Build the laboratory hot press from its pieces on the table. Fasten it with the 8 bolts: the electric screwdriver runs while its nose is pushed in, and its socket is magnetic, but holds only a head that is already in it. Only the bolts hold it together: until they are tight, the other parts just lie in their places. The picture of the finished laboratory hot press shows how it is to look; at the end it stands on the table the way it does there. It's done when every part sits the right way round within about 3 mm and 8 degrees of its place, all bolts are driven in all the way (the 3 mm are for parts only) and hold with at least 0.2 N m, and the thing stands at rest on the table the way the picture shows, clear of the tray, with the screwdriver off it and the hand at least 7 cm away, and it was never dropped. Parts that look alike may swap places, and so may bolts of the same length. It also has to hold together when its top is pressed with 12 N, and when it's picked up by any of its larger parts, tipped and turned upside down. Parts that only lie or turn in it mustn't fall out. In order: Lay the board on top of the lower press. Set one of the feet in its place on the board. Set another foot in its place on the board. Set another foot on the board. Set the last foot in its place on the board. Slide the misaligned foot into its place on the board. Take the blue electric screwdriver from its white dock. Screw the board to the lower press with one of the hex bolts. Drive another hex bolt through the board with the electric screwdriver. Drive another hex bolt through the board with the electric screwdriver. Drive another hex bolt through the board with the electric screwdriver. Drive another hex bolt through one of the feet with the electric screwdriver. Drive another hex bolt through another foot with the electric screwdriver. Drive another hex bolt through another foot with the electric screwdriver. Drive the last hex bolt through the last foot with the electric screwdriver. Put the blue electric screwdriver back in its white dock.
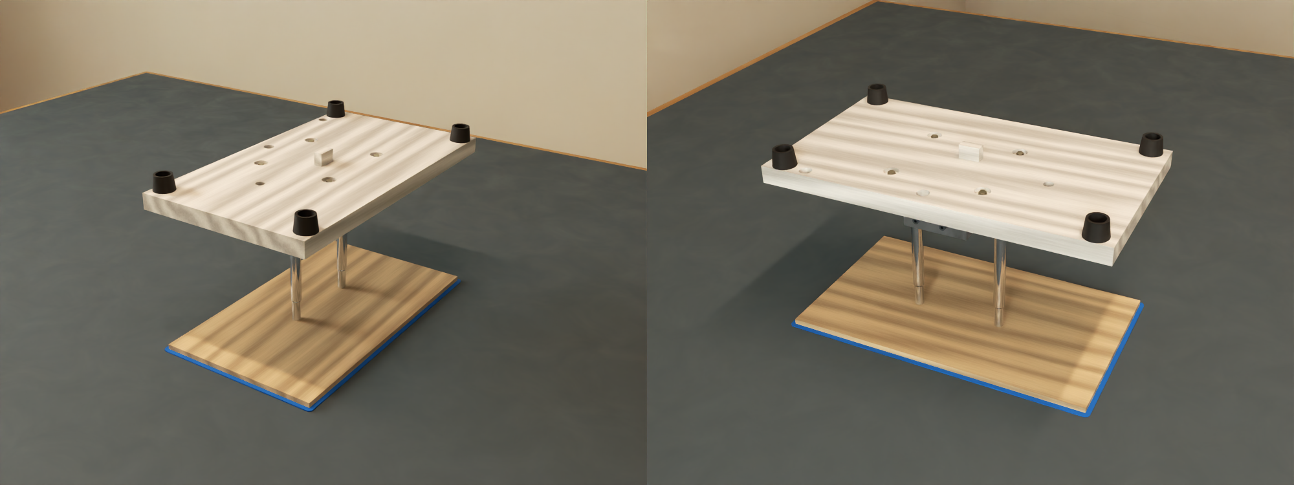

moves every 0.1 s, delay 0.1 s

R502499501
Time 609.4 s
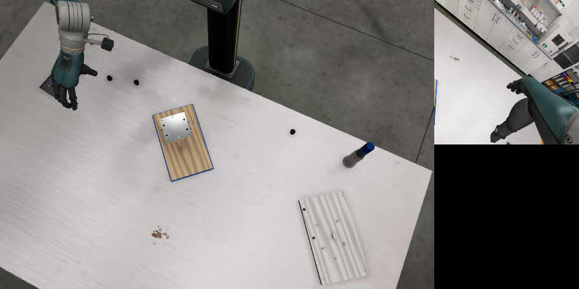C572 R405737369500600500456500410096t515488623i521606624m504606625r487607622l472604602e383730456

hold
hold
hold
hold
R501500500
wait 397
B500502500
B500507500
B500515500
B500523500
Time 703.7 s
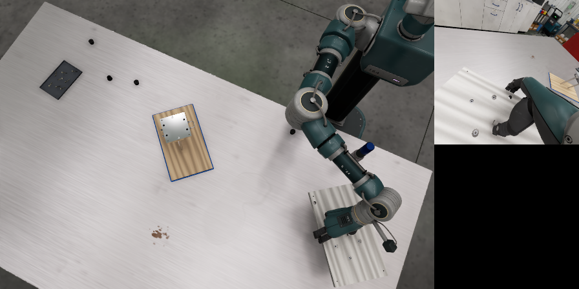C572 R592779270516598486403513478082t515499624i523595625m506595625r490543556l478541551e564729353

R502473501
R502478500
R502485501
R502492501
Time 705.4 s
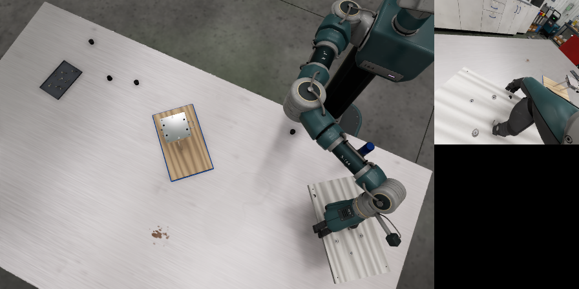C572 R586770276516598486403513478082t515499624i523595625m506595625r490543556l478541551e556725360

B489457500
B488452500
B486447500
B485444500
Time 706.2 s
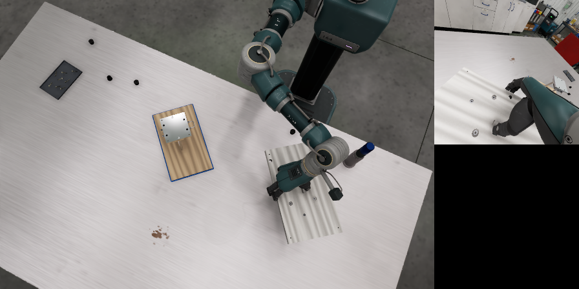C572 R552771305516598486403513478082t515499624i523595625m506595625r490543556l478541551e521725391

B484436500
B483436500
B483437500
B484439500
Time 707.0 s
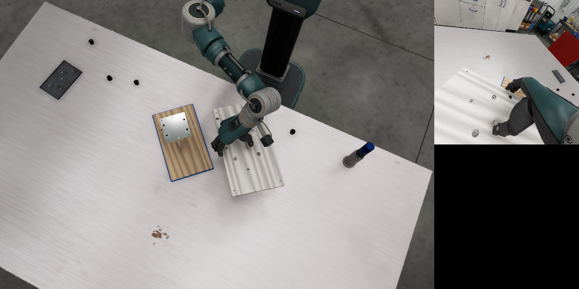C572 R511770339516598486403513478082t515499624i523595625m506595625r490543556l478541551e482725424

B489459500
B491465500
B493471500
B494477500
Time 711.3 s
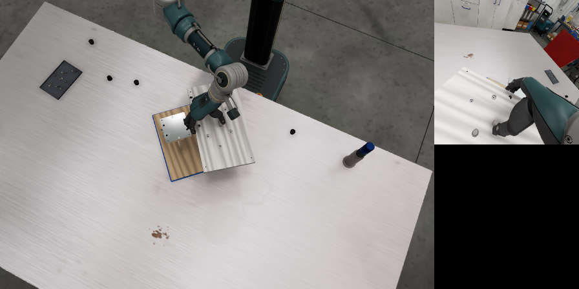C572 R494771356516598486403513478082t515498624i523595625m506595625r490543556l478541551e464725438

R499504519500498499500t503543496
R498504523500498499500
R497505526500498499500
R497506528500498500500
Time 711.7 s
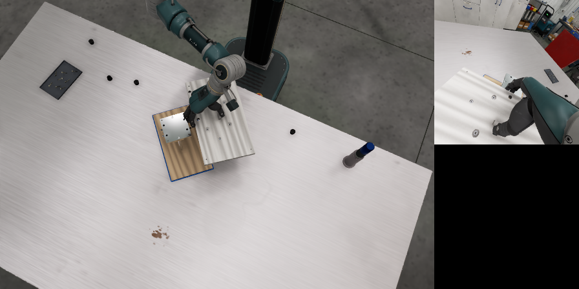C572 R493773364517598486404513475082t515498624i524595625m506595625r490543556l478541551e456726443

R498506529500497500500
R499506527501497499500e483501513
R500505524501498499500
R500504520500498499500
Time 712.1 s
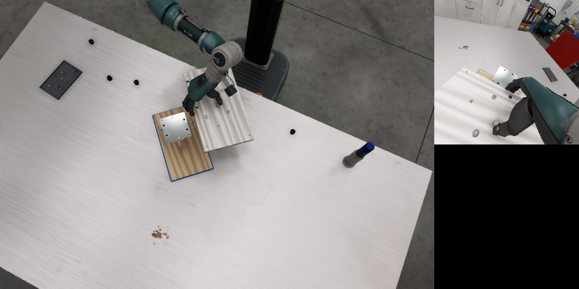C572 R492776375517598487405513472082t515498624i524595625m506595625r490543556l478541551e449727449

R500503517t504543496
R499502513501499500500
R500501509501499500500
R501500505
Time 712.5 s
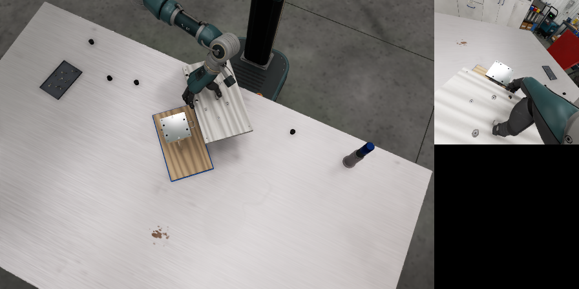C572 R491778381517598487405513470082t515498624i524595625m506595625r490543556l478541551e446728451

hold
hold
hold
hold
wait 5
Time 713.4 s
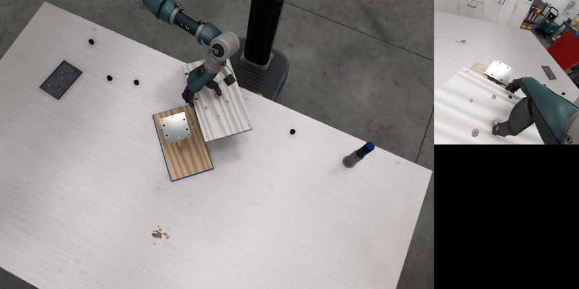C572 R491778382517598488406513470082t515498624i524595625m506595625r490543556l478541551e446728452

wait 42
Rt502543496
hold
hold
hold
hold
hold
hold
hold
hold
hold
hold
hold
Rt503542496
hold
hold
hold
hold
hold
hold
hold
hold
hold
hold
hold
R496498497
R489498491
R483499486499500499500
R480500483
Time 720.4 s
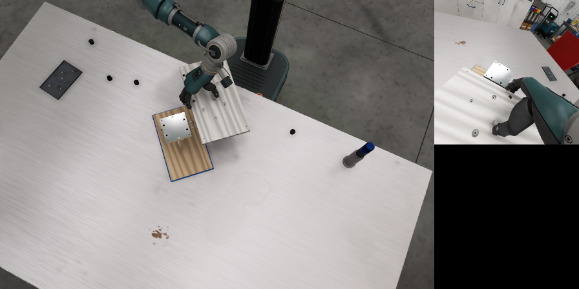C572 R487778379518598487406513470082t515498624i524595625m506595625r490543556l478541551e445729452

R478499482
R478498480499499500500e499499502
R478498480
R477498481498500500500
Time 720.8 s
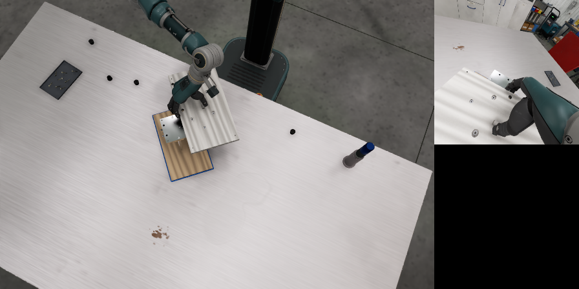C572 R477779370518598487406513469082t515498624i524595625m506595625r490543556l478541551e444729453

R477498482
R477499483m500478498
R478499483499499499500
R478499483e502501497
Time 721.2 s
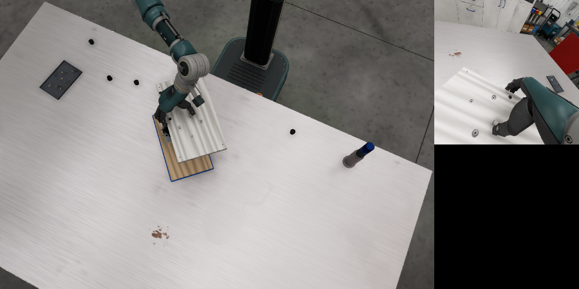C572 R467779363518597485406513468082t515498624i524595625m507595625r490543556l478541551e444731453

R480500484
R485501487499500500500
R491503492
R495504496
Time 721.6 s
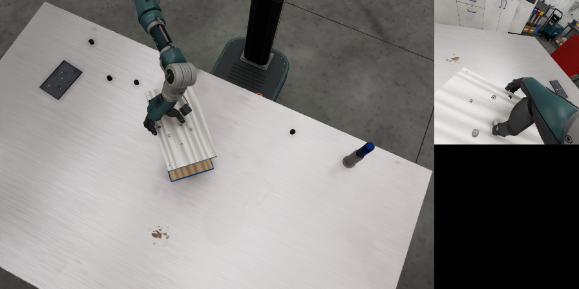C572 R460780357518597485406513468082t515498624i524595625m507595625r490543556l478541551e445732452

R499506499
R500506500
R501504501
hold
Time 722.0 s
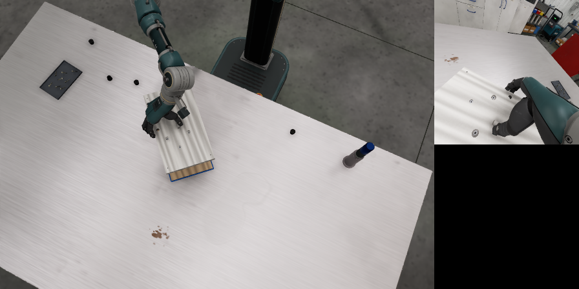C572 R459783356518597485406512468082t515498624i524595625m507595625r490543556l478541551e445733451

Rt504543496
hold
hold
hold
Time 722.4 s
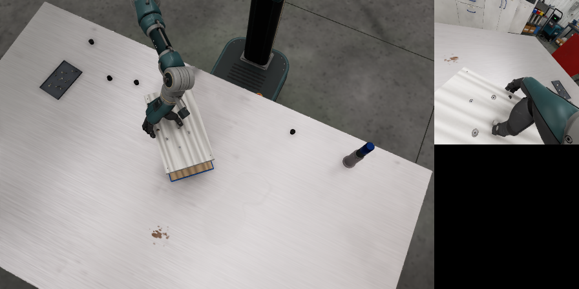C572 R459784357518597484406512468082t516498624i524595625m507595625r490543556l478541551e445733452

hold
hold
hold
hold
Rt502542496
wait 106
R502498500499500500500
R502499500m499478498
R501500500
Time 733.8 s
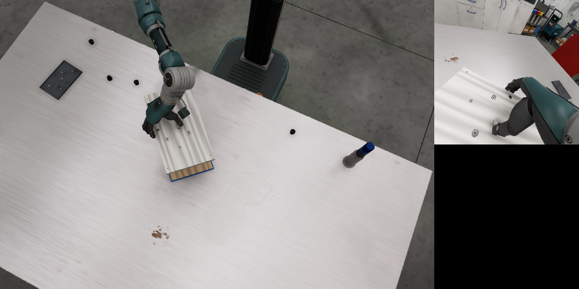C572 R459784356518597484406512468082t516498624i524595625m507595625r490543556l478541551e445733452

R501500500
hold
R502499501
R502499501
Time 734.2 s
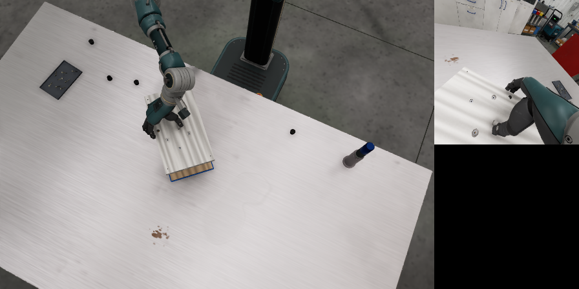C572 R459784356518597484406512468082t516498624i523595625m506595625r490543556l478541551e445734451

R501500501
hold
R501500501
R501500500
R501501501
hold
R501502501
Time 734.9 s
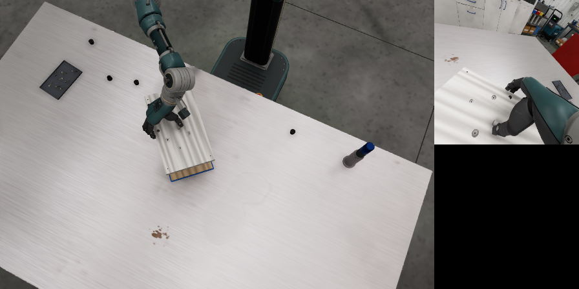C572 R459785356518597483406512468082t516498624i523595625m506595625r490543556l478541551e445734451

R501498501
R501498500
Rt502542496
hold
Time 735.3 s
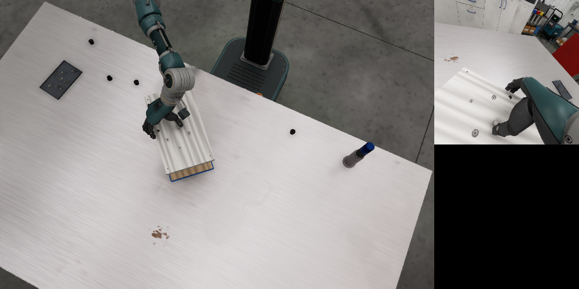C572 R459785356518597484406512468082t515498624i523595625m506595625r490543556l478541551e445734451

hold
hold
hold
Rt502543496
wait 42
R502499501
R502500500
R502501500499500500500
R502501501
R502501502
R501502502
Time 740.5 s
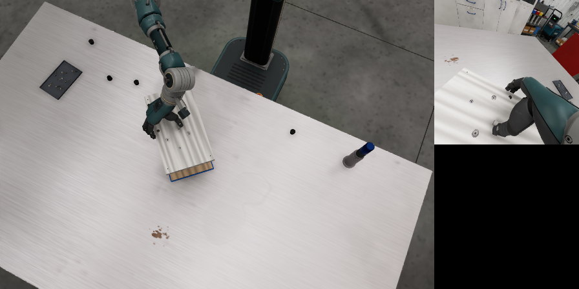C572 R459785356518597483406512468082t515498624i523595625m506595625r490543556l478541551e445734452

hold
R500502501
R500502499500501500500
R501501498
R502501498
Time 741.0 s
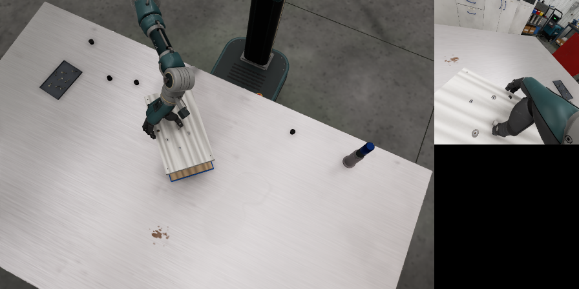C572 R459785356518597482406512468082t515498624i523594625m506595625r490543556l478541551e445735451

R502502498
R503502499500499500500i499475500
R504501500t504543496
R504501501
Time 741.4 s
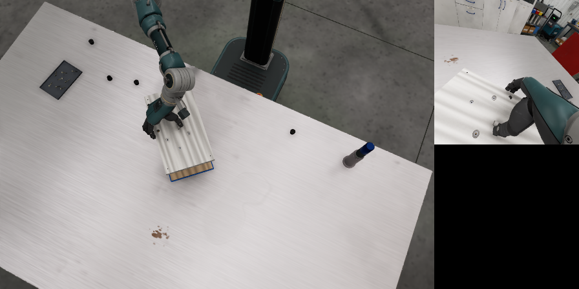C572 R459785356518597483406512468082t514498624i523595625m506595625r490543556l478541551e445735451

R503501502
R503501503
R502501503
R501501502
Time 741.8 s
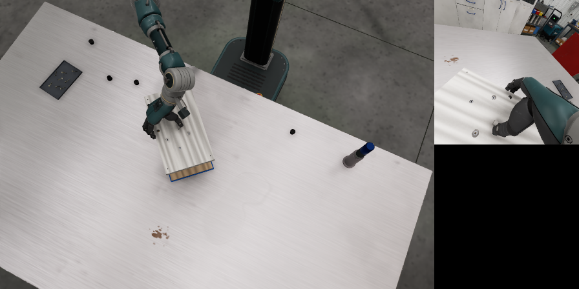C572 R459785356518597482406512468082t515498624i524595625m506595625r490543556l478541551e445735452

hold
R501501500i498475500
hold
R502501499
hold
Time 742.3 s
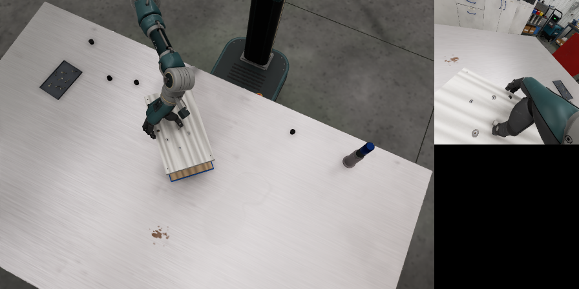C572 R459785356518597483406512468082t515498624i523595625m506595625r490543556l478541551e445735452

R502501500
hold
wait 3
Re514579494
hold
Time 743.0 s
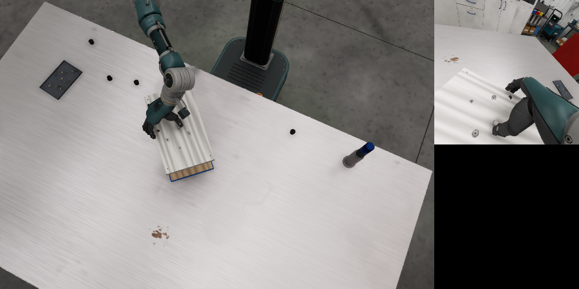C572 R459785356517597483406511467081t515499624i522596625m505596625r490543556l478541551e445740451

Ri500473500m501478497
Rt503542496i500474500
hold
hold
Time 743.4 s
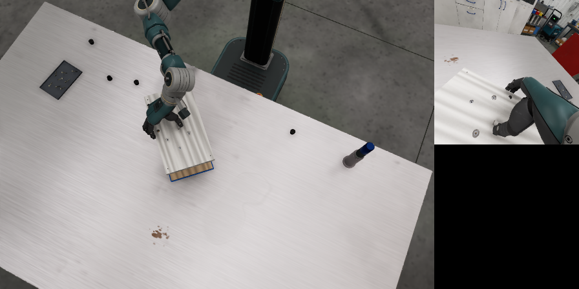C572 R459785356518597483406511468081t515499624i523595626m506595625r490543556l478541551e448754450

hold
hold
hold
hold
hold
hold
hold
hold
hold
hold
hold
Rt504542496
hold
hold
hold
hold
hold
hold
hold
hold
hold
hold
hold
hold
hold
hold
hold
hold
hold
hold
hold
hold
hold
hold
hold
hold
hold
hold
hold
hold
hold
hold
hold
hold
hold
hold
hold
hold
hold
hold
hold
hold
hold
hold
hold
hold
hold
hold
hold
hold
hold
hold
hold
hold
hold
hold
hold
hold
hold
Rt504543496
hold
hold
hold
hold
hold
hold
hold
hold
hold
hold
hold
hold
hold
hold
hold
hold
hold
hold
hold
Ri498475500
hold
hold
hold
Rm500478498
hold
hold
hold
hold
hold
hold
hold
hold
hold
hold
hold
hold
hold
hold
Ri499475500
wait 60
Ri499476500
hold
hold
hold
hold
Rm499478498
hold
hold
hold
hold
hold
hold
hold
hold
hold
hold
hold
hold
hold
hold
Rt503543496
R502500500m500478498
R502501500t502531499i499483501m500485499
Rt501509501i500495501m500495500
R502501500500500500500t500499500i500501500m500501500
Rt500499500i500501500m500501500
Rt500499500i500502500m500502500
Rt500499500i500502500m500502500
Rt501496500i500504500m500506500r500499502l500499501
Rt501491499i500508499m500509501r500497503
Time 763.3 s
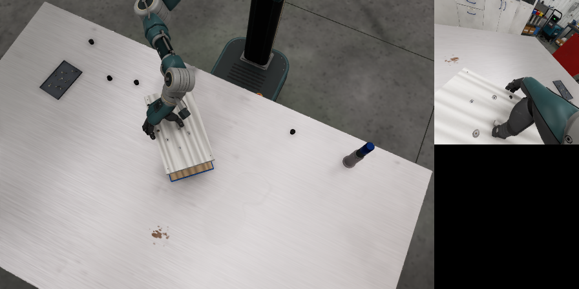C572 R459785356518597483406511468088t515495624i523599625m506599625r490543556l478541551e448755450

Rt501490498r500498506l501498505
Rt500492497m500504500
Rt500499500r500500503l500499503
Rr500500502l500500502
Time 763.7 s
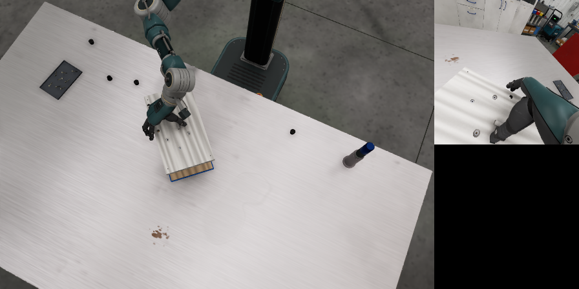C572 R459786356518597483406511468096t516485622i523606624m506607626r490541562l479539556e448755450

Rt499503501r500500502l500500502
hold
R501497501r500500502l500500502
R502491501r500500502
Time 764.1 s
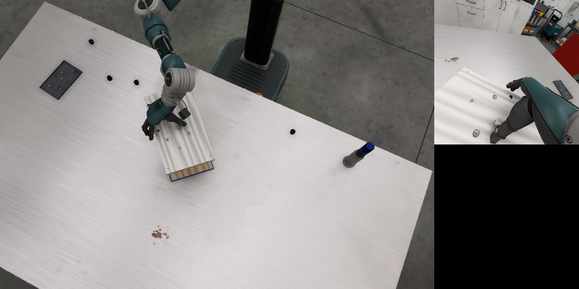C572 R459785356518597483406511468096t515487623i523606624m506607625r490541564l478539558e448755450

R502484501l500500502
R502477501
R501474500
R501477500
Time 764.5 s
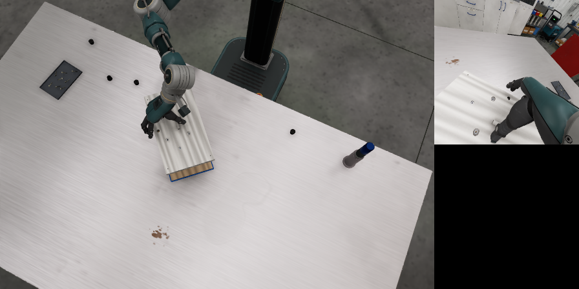C572 R459778356518597482406511468096t515488623i523606624m506607625r490541566l478539560e448751449

R500483500
R500491501
R501497501
hold
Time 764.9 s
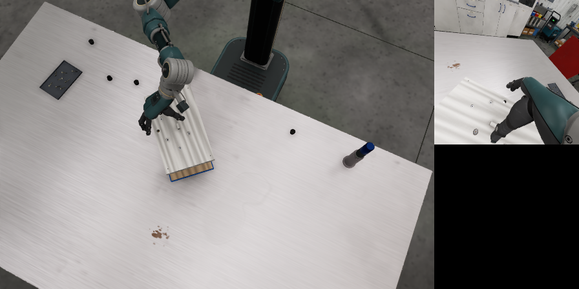C572 R459773356518597483406511468096t515488623i523606624m506607625r490541566l478539560e449749449

hold
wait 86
R501497501e500495500
R501492501
R502485501e500483499
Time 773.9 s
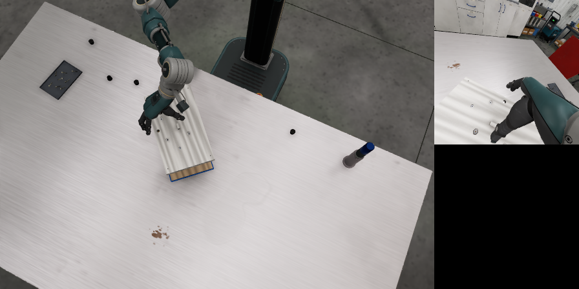C572 R459771356518597482406511468096t515488623i523606624m506607625r490541566l478539560e448747449

R502478501e501477499
R501470500e501470499
R501469501e501469499
R501467501e501467499
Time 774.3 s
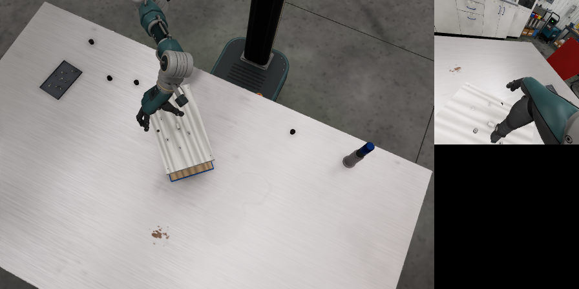C572 R459760356518597483406511468096t515488623i523606624m506607625r490541566l478539560e448736449

R501468501e502468499
R501470501e502471499
R502476501e502476499
R502482501
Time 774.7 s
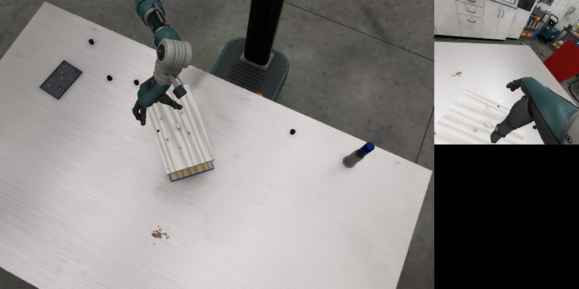C572 R459748356518597483406511468096t515488623i523606624m506607625r490541566l478539560e448724449

R502491500
R501497500
hold
hold
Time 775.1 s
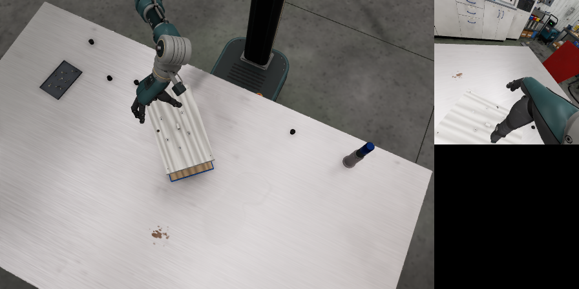C572 R459746356518597483406511468096t515488623i523606624m506607625r490541566l478539560e448722448

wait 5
Rm500497500
Ri497500500m499480498
Ri494500500m499452483
Ri493499499m500443459
Ri495499500m501459454
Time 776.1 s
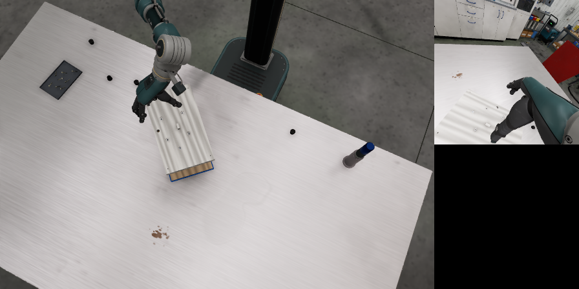C572 R459746356518597483406511468086t515488623i519606624m505572617r490541566l478539560e448722448

Ri497500500m501483466
hold
Rm500499495
hold
